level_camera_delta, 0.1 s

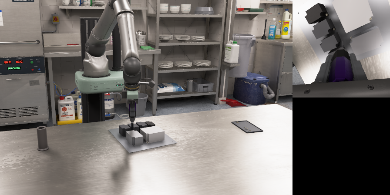R -56 457 1295, 0 98 21, 8 21 -97, 31. Base. Camera 595, 0 29 96, 100 -2 0

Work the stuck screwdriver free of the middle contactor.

R498514496506501499470
